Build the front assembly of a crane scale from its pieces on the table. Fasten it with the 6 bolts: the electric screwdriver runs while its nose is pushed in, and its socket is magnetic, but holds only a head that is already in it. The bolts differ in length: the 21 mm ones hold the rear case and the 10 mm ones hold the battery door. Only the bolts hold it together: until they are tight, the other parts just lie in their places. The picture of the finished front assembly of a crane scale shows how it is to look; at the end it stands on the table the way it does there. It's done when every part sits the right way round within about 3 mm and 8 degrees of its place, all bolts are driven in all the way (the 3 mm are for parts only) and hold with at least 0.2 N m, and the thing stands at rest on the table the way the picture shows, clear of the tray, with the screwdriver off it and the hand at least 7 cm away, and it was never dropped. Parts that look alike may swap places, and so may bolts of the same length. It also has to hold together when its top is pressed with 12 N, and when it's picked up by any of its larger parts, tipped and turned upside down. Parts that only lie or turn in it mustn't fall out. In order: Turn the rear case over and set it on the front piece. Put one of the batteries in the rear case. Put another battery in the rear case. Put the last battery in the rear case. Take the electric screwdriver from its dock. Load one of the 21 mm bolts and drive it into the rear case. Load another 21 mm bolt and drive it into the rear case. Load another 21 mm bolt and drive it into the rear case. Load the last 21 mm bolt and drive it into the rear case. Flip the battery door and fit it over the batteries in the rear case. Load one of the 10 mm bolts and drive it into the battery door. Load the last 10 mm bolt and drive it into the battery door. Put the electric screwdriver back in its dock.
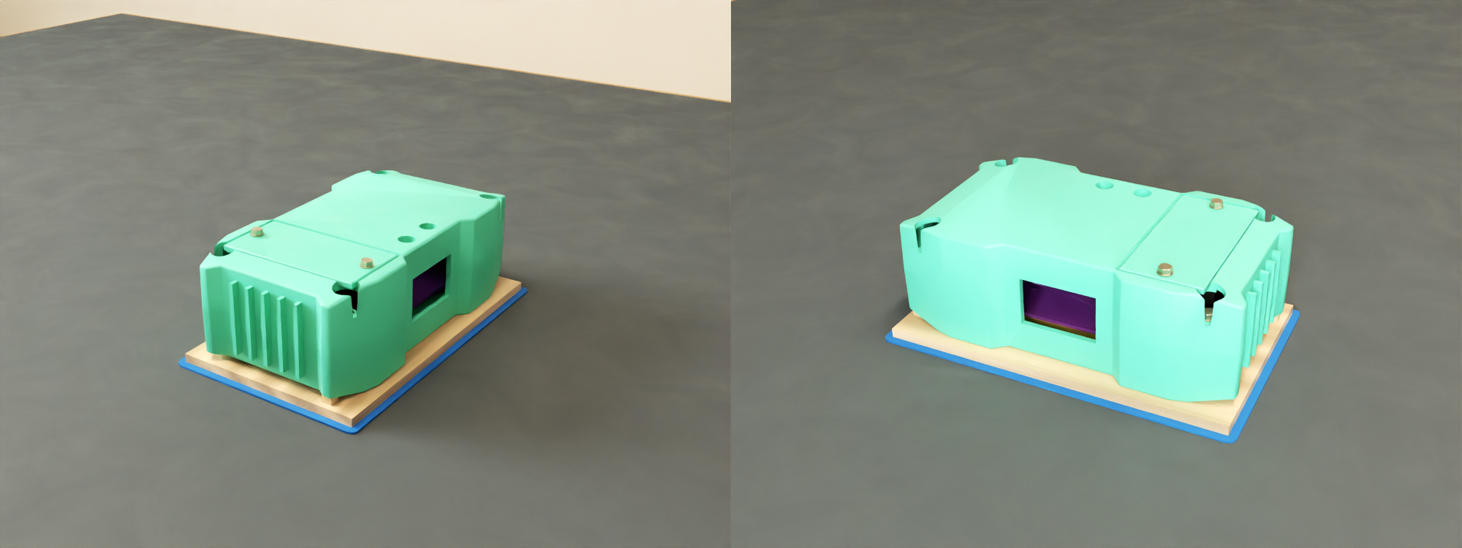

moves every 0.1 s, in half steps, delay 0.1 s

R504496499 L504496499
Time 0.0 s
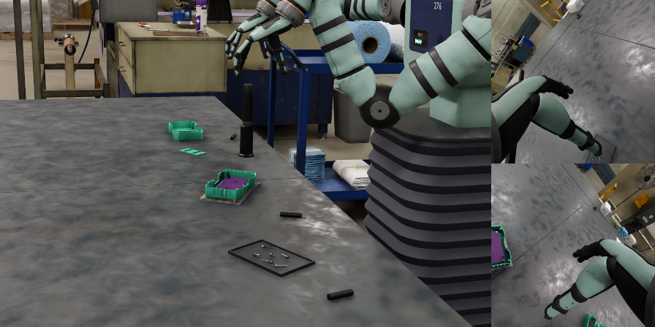C516 R502565729500600500403500476080t513490603i518589604m503589605e578533786 L510559619500600501597500525081t513510603i518411604m503411605e573574612

hold
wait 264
R501502497e501490502 L501504497
R501516497e501478504 L501518497e494520487
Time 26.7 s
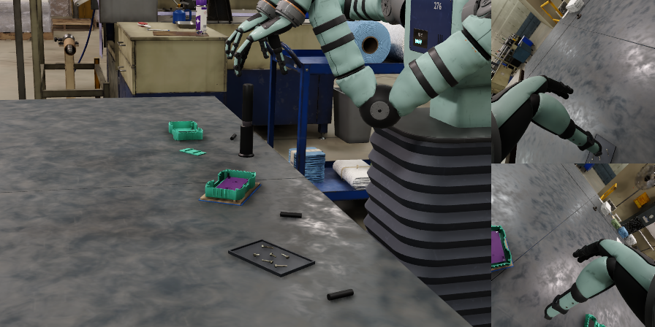C516 R503565729500600500403500476080t513490603i518589604m503589605e578533786 L510558619500600501597500525081t513510603i518411604m503411605e573574612

R501532497e503484501 L501534497e493538498
R501544497 L499552496501500497500e495552510
R501550497 L495570497503500495500e492564509
R502550499 L492576496501500496500e492568502
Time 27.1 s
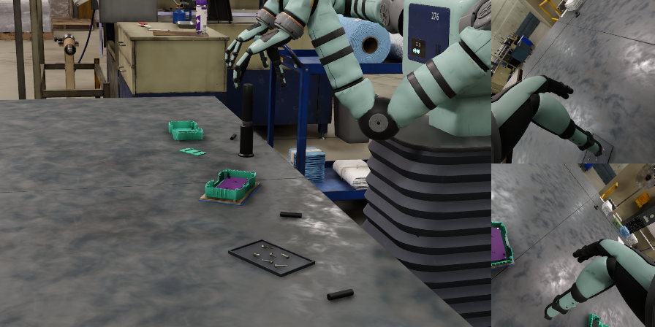C516 R502572729500600500403500476080t513490603i518589604m503589605e578532787 L509567619501600501597499525081t513510603i518411604m503411605e572582612

R502546499e500532500 L494572496501500496500e490568501
R504534499e500520500 L497558497503500495500e486558502
R506516498 L499536498e486540502
Re500510500
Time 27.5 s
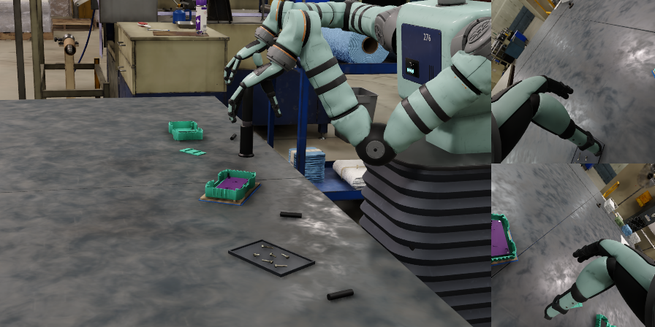C516 R502583729500600500403500476080t513490603i518589604m503589605e578541787 L507583619505600502597494525081t513510603i518411604m503411605e572595612

hold
hold
hold
hold
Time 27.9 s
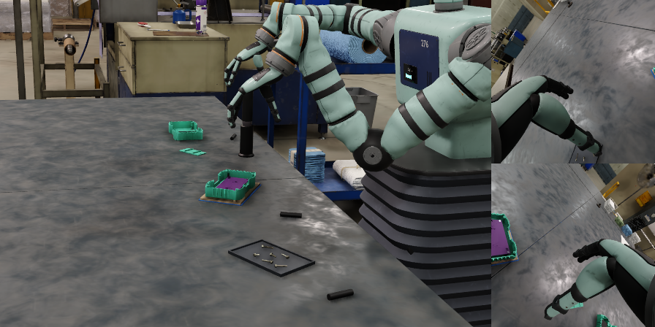C516 R502584729500600500403500476080t513490603i518589604m503589605e579543787 L507585619505600503597494525081t513510603i518411604m503411605e571597611

hold
hold
R504496499 L503498497
hold
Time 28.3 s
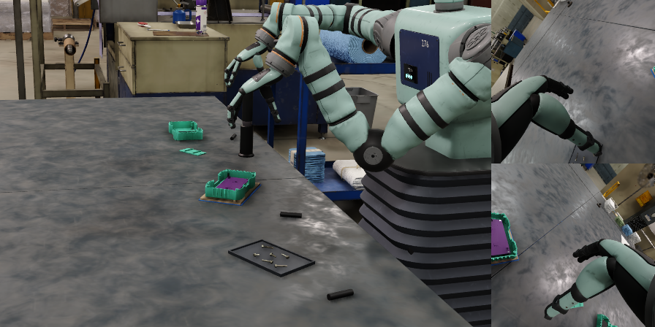C516 R502584729500600500403500476080t513490603i518589604m503589605e578542787 L507585619505600503597494525081t513510603i518411604m503411605e571597611

hold
hold
hold
hold
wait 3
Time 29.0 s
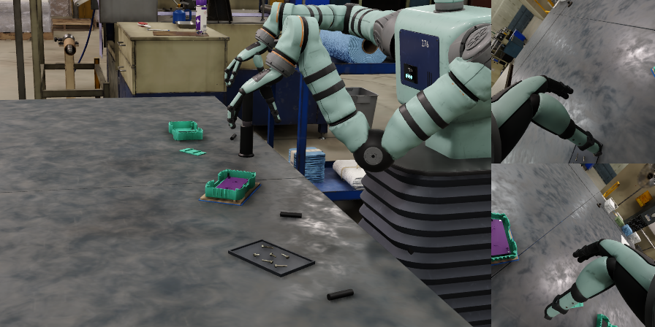C516 R502584729500600500403500476080t513490603i518589604m503589605e579543787 L507585619505600503597494525081t513510603i518411604m503411605e571597611

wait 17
R504494499
R504486499
R504474499
R502464499
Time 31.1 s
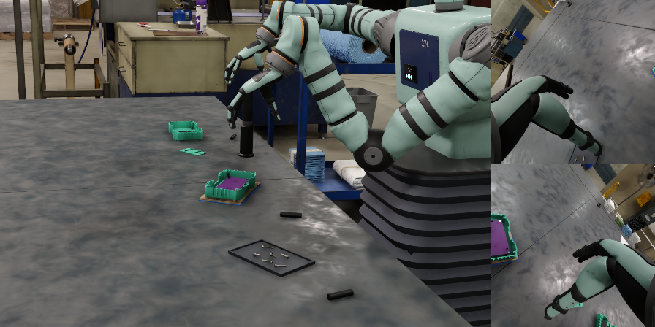C516 R503582729500600500403500476080t513490603i518589604m503589605e579542787 L507585619505600503597494525081t513510603i518411604m503411605e571597611

R502460499
R504464499
R504472499
hold
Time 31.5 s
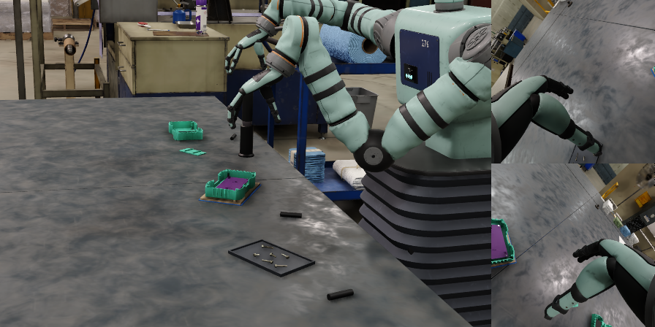C516 R503575729500600500403500476080t513490603i518589604m503589605e578540787 L507585619505600503597494525081t513510603i518411604m503411605e571597611

R502494499
hold
hold
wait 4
B500496500
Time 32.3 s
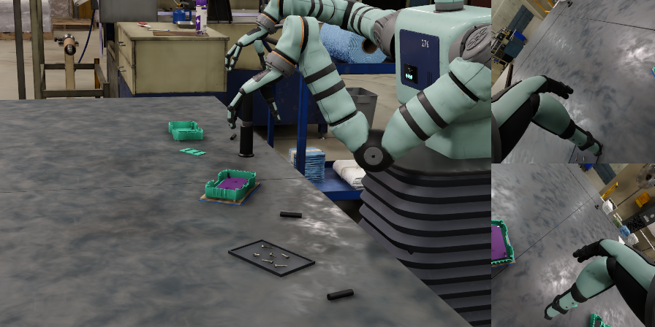C516 R502574730500600500403500476080t513490603i518589604m503589605e578540787 L507585619505600503597494525081t513510603i518411604m503411605e571597611

B499488500
B498478500
B498469500
B497460500
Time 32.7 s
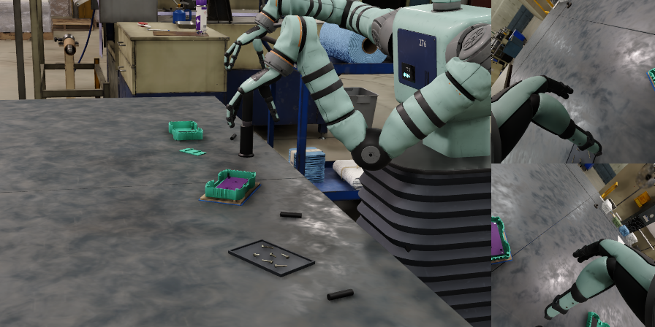C516 R502574735500600501403500476080t513490603i518589604m503589605e577540792 L506585624505600503597494525081t513510603i518411604m503411605e570597616

B497452500
B496446500
B496441500
B496437500
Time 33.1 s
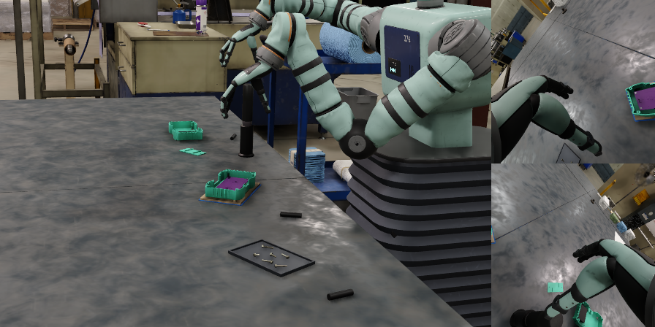C516 R497574758500600500403500476080t513490603i518589604m503589605e574540812 L502585647505600503597494525081t513510603i518411604m503411605e566597636

B495434500
B495433500
B496434500
B496436500
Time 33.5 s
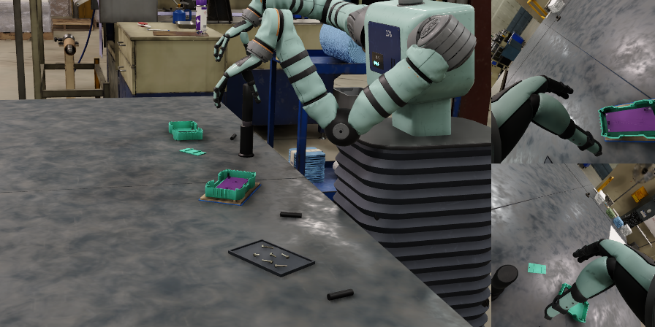C516 R492574787500600500403500476080t513490603i518589604m503589605e568540840 L497585676505600502597494525081t513510603i518411604m503411605e561597665

B495440500
B496445500
L505496496500500500500 B497452499
B497459499
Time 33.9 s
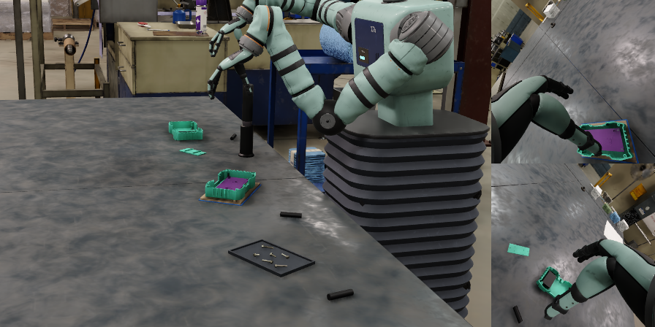C516 R487574812500600500403500476080t513490603i518589604m503589605e563540866 L492585701505600502597494525081t513510603i518411604m503411605e556597691

B497468500
B498477500
B499487500
R504494492
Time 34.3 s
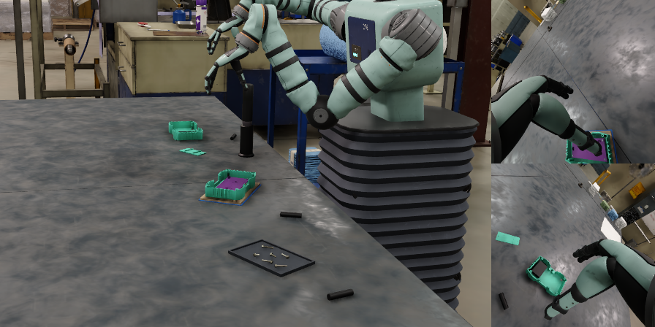C516 R485574825500600500403500476080t513490603i518589604m503589605e561539881 L490585714506600502597494525081t513510603i518411604m503411605e553597706

hold
hold
hold
hold
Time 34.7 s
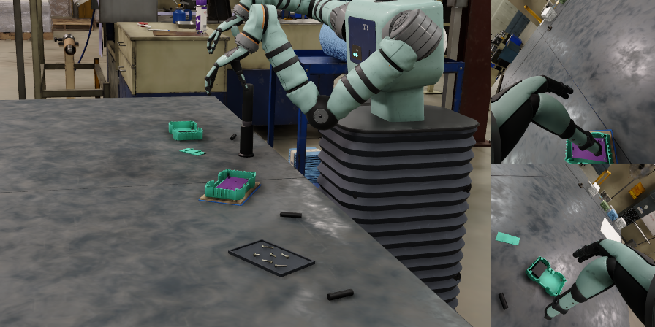C516 R485574824500600500403500476080t513490603i518589604m503589605e560539882 L490585713506600503597494525081t513510603i518411604m503411605e553597707

hold
hold
hold
hold
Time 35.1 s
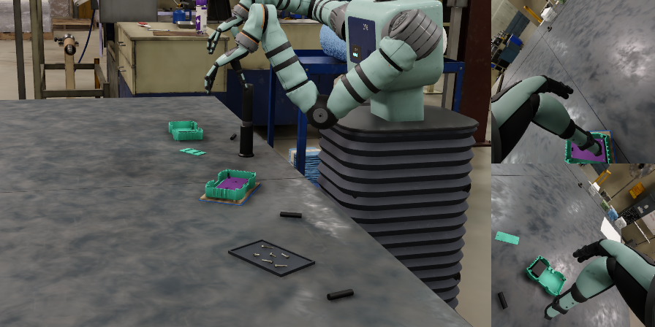C516 R485574825500600500403500476080t513490603i518589604m503589605e561540882 L490585714506600502597494525081t513510603i518411604m503411605e553597707

hold
hold
hold
hold
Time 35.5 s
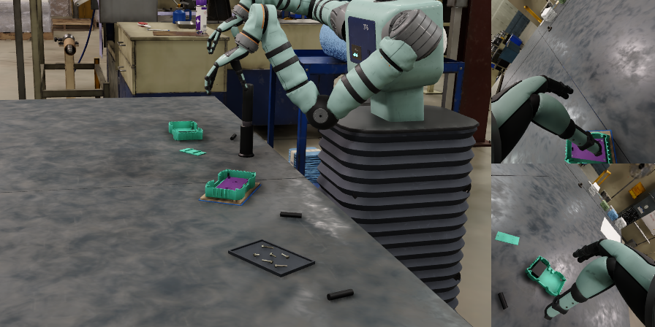C516 R485574825500600500403500476080t513490603i518589604m503589605e561540882 L490585714506600502597494525081t513510603i518411604m503411605e553597707

hold
R497506497500492500500
R490522495500480500500t500501500i500499500m500499500
R480538490500464500500
R470554485500450500500
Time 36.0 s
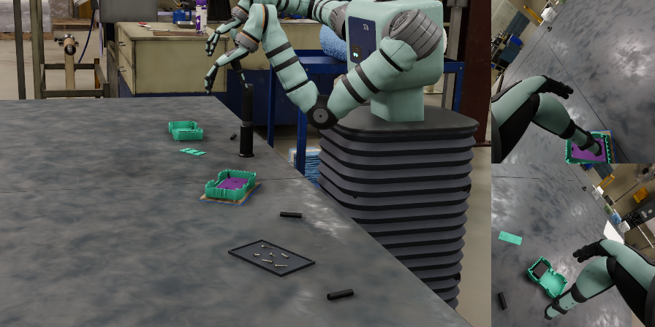C516 R484577824500600500405500469080t513490603i518588604m503589605e560540882 L490585714505600502597494525081t513510603i518411604m503411605e553597707

R463564485501444502500m500499500e461520490
R460568488499442503500t500501501i500499501m500498500e453560486 Le499500498
R460570488499440503500
R465570482499438503500i500498501
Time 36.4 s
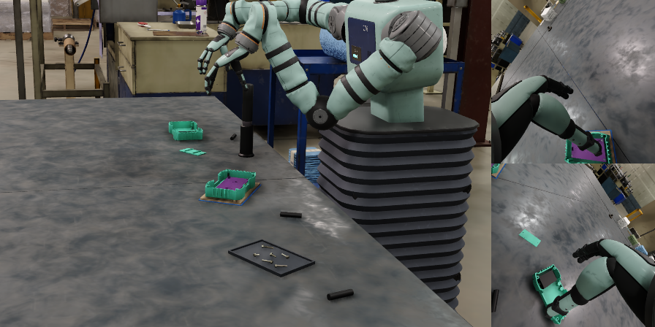C516 R476591822500600500425500434080t513491604i518588604m503588605e552546880 L490585714506600502597494525081t513510603i518411604m503411605e553598707

R468572479498436501500m500499500
R466572480501438502500m500499500
R462572481501440502500t500501500
R460570481501438502500
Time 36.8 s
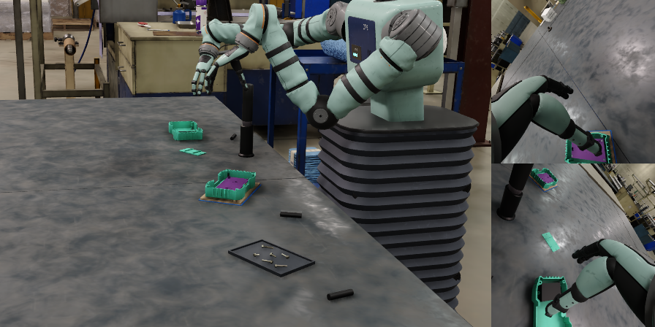C516 R467608818500600499464499407080t513492604i518586605m503586605e539566871 L490585714505600502597494525081t513510603i518411604m503411605e553597707

R462566481501440502500
R467562481501444502500
R474550485503454501500
R482536489503466503500
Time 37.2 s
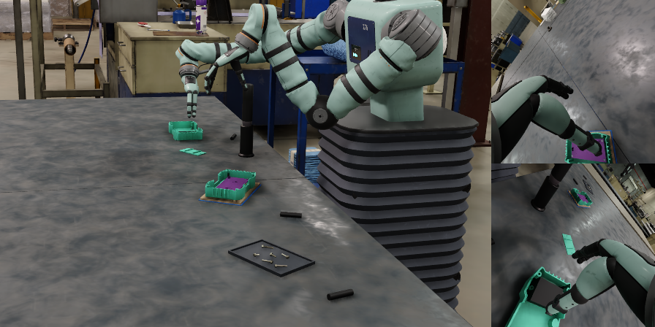C516 R459624814501600498510498400080t513493604i518586605m503586605e524576853 L489585714505600502597494525081t513510603i518411604m503411605e553597707

R492518494503480503500
R499504498503494501500
hold
hold
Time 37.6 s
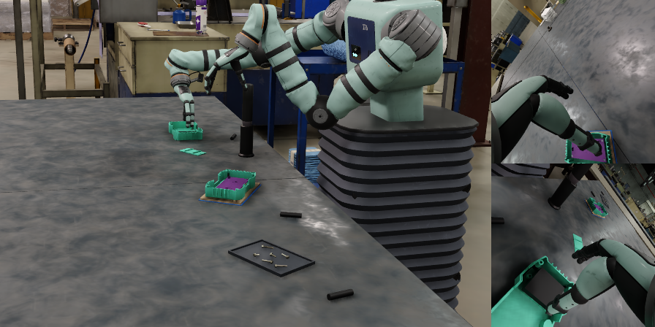C516 R456630812500600499527499404080t513493604i518586605m503586605e517577844 L490585714505600502597494525081t513510603i518411604m503411605e553597707

hold
hold
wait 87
R504496501
R508504506
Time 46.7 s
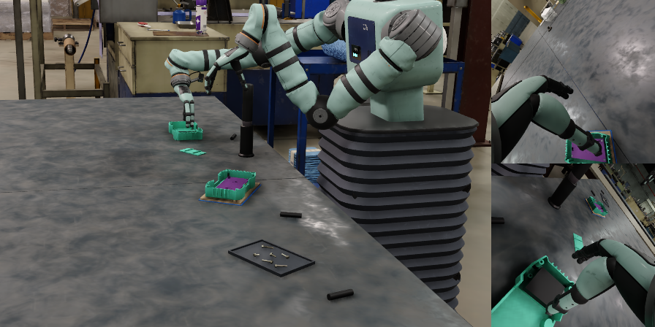C516 R456630813500600499526499403080t513493604i518586605m503586605e518577844 L490585714506600502597494525081t513510603i518411604m503411605e553597707

R509514510
R506526506501502502500
R504532501
R504530499
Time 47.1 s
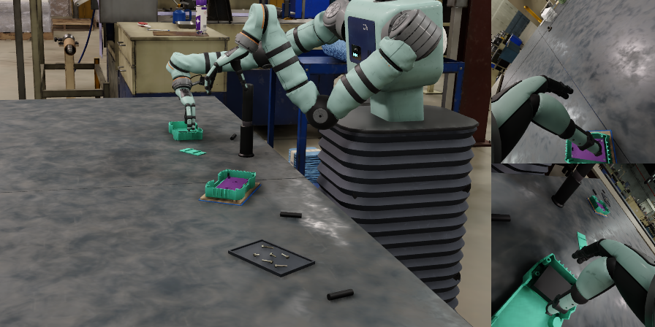C516 R457634814500600499526499403080t513493604i518586605m503586605e519578844 L490585714506600502597494525081t513510603i518411604m503411605e553597707

R504524499
R504518499
R504516499
R504508499
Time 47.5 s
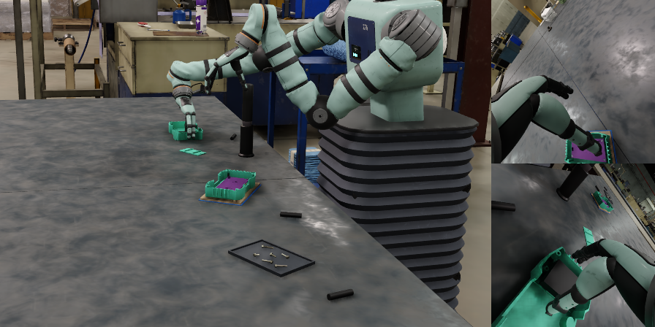C516 R457640814500600499525499403080t513493604i518586605m503586605e518581842 L490585714506600502597494525081t513510603i518411604m503411605e553597707

hold
hold
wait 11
Rt500505500i500498500m500497500
Rt500507500i500497500m500495500
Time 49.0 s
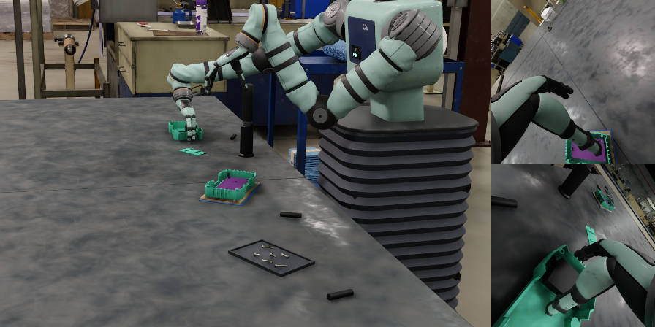C516 R457642814499600500525500403080t513493604i518586605m503586605e518581841 L490585714506600502597494525081t513510603i518411604m503411605e553597707

Rt500506500i500496500m500495500
Rt500506500i500496500m500495500
Rt500506500i500496500m500495500
Rt500507500i500496500m500495500
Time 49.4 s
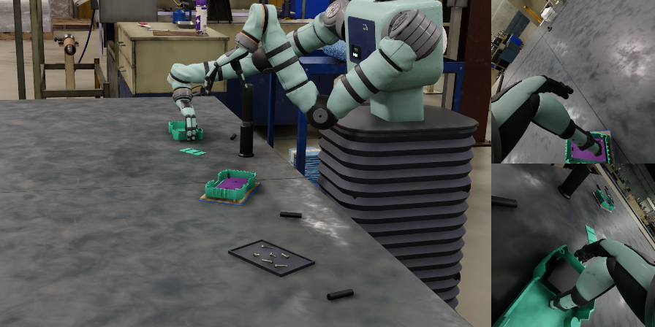C516 R457642814499600500525500403067t513501604i518581606m503580605e518581841 L490585714506600502597494525081t513510603i518411604m503411605e553597707

Rt500506500i500496500m500495500
Rt500501500i500496500m500495500
Ri500496500m500495500
Ri500496500m499500500
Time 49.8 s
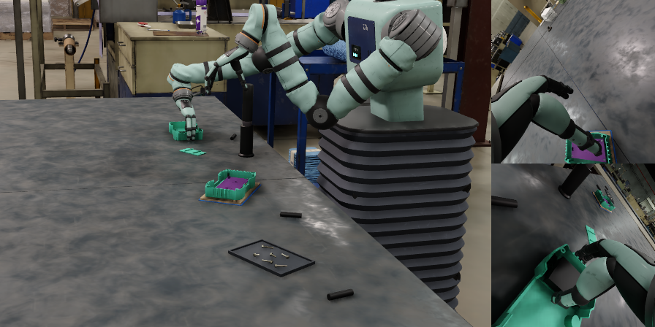C516 R457642814499600499525500403056t513505604i518575606m504574605e518581841 L490585714506600502597494525081t513510603i518411604m503411605e553597707

Ri500496500m500501500
Rt500502500i500501500m500499500
Rt501520498i500490499m500493499
Rt502536493i500479497m500487498
Rt503544487i500472495m500484497
Rt503542487i500475495
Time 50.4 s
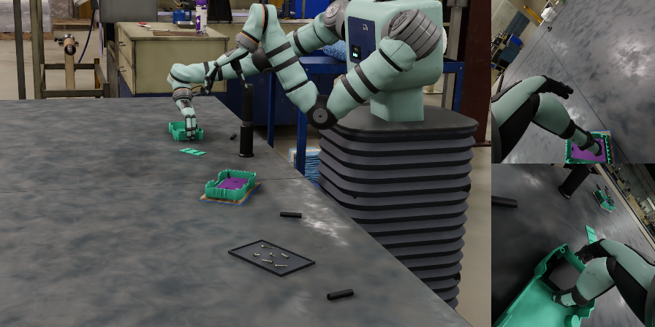C516 R457642814499600500525500403051t513508604i517570605m503573605e518581841 L490585714506600502597494525081t513510603i518411604m503411605e553597707

Rt504543485i500473494m500480496
hold
Rm500483496
hold
hold
hold
hold
Rm499482496
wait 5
Lt500501500i500499500
Lt500505498i500494497m500497498
Lt498512493i500486492m500489494
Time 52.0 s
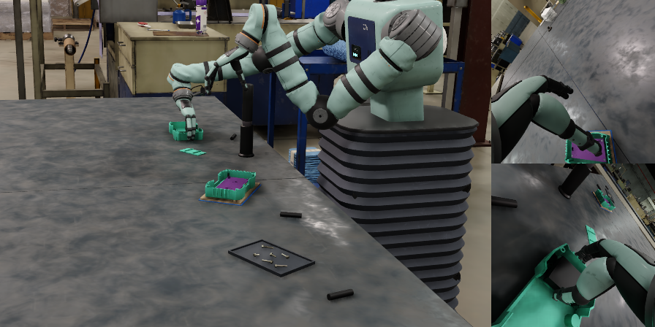C516 R457642814499600500525500403048t513510605i517569605m505571605e518581841 L490585714506600502597494525081t513511603i518411604m503411605e553597707

Rm498482496 Lt499516490i500481488m500486492
Lt500515489i500484489m500486491
Lt500510491i500489491m500491492
Lt500505495i500494494m500493493
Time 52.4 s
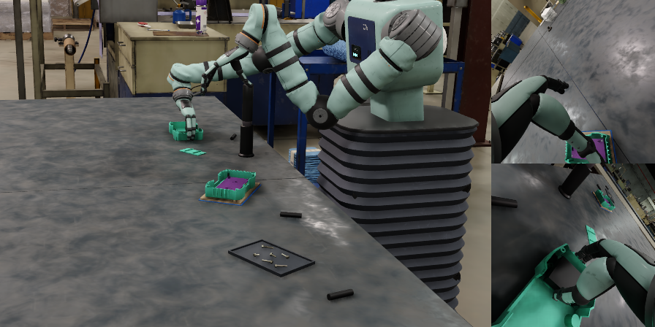C516 R457642814499600500525500403048t513510605i517569605m504571605e518581841 L490585714506600502597494525081t512526594i518396597m503397597e553597707

Li500494494m500495496
Lt501501499i500496495
Li500497496
Li501497496
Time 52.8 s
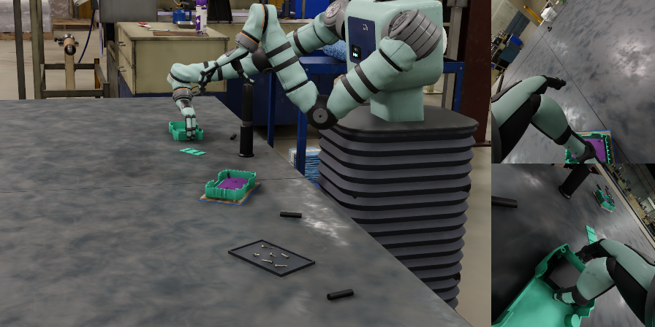C516 R457642814499600500525500403048t513510605i517569605m504571605e518581841 L490585714506600502597494525081t513531589i518391593m503389591e553597707

Li501497496
L502496499i501497496
L499494504503504503500i500497496
L499492515506508506500i500497496
L496488527511512509500i500497496
L493484538516518511500i500497496e489496461
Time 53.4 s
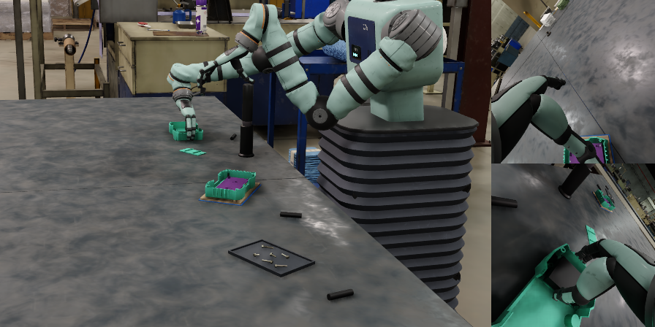C516 R457642814499600500525500403048t513510605i517569605m504571605e518581841 L489584717503600505598496521081t513531589i518390592m503389591e553597706

L495480548519526513500i500498496e487496447
L500480559523532513500e486494439
L510482568529536512500e488492432
L522482575532540508500i500501500e490488423
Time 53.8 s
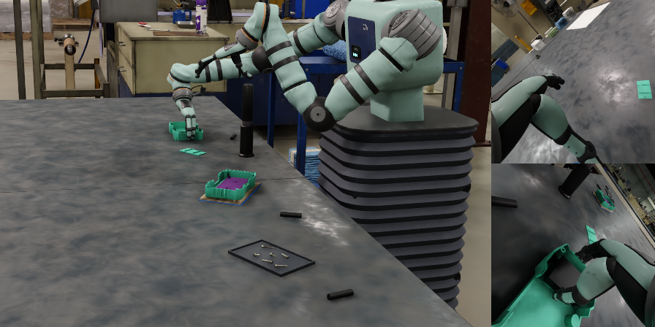C516 R457642814499600500525500403048t513510605i517569605m504571605e518581841 L487581729496598520600504500081t513531589i518389589m503389591e551597696

L536484577535544505500e492482416
L551490572538546500500e495478413
L564494565541546491500e500474410
L574496554545542483500e504468408
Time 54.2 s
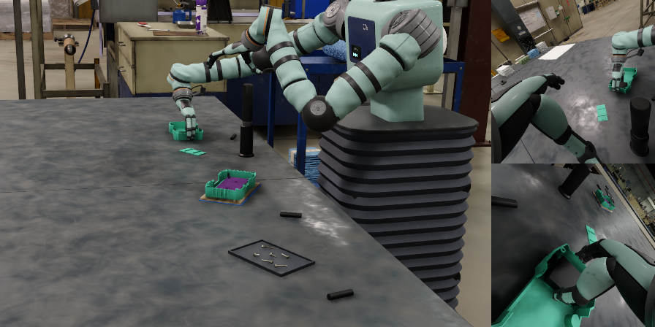C516 R457642814499600500525500403048t513510605i517569605m504571605e518581841 L496579747505590544595510470081t513531589i518390590m503389591e549593679

L578494540549536476500e511462406
L575490522550528467500e516456406
L564484502550518460500e521452411
L546480487551504458500e528448413
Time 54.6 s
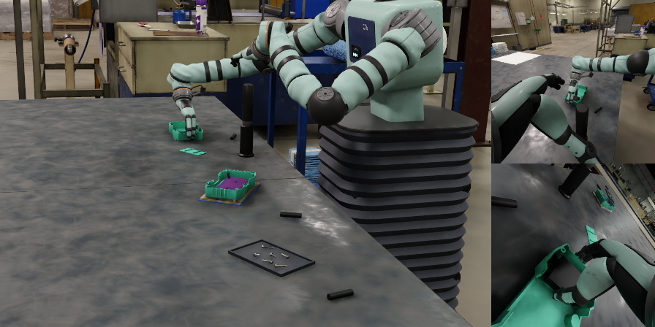C516 R457642814499600500525500403048t513510605i517569605m504571605e518581841 L513577755533566567587506451081t513531589i518390590m503389591e550584659

L525478473552490453500e535448419
L503480457552478447500e537448427
L479484444549466444500e540450434
L461490431546454447500e543454444
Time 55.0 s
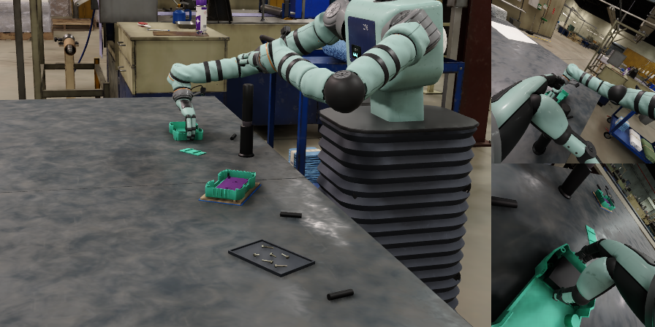C516 R457642814499600500525500403048t513510605i517569605m504571605e518581841 L516572749540522589592491461081t513531589i517390590m503389591e557572641

L449498420539448453500e543458452
L445506409535446459500
L445512402530446463500e539464466
L451516402524448469500e535464472
